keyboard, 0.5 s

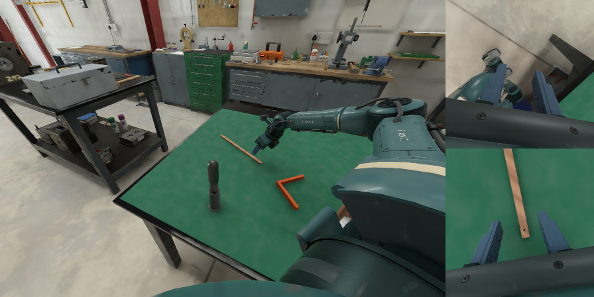R 172 484 613, -27 91 32, 78 1 63, 50. L -449 284 55, 0 100 0, 10 0 100, 37. Base. Head -35 38. Camera 557, 0 61 79, 100 0 0

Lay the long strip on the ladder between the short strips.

R> a2 f9 w3
